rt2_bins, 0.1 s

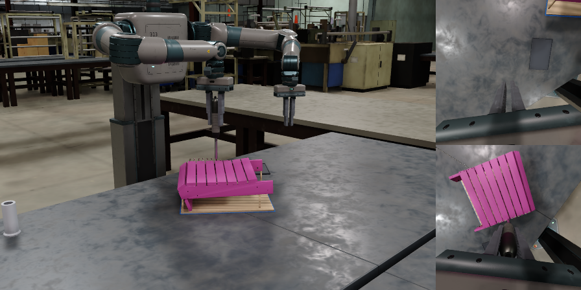R 518 -60 249, 0 0 -100, -92 -38 0, 30. L 505 379 180, 0 0 -100, -48 -88 0, 12. Base. Camera 1766 -1172 582, -72 65 -24, 67 74 -1

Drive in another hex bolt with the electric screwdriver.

0 128 128 129 128 128 128 254 128 128 128 128 128 128 231 128 128 128
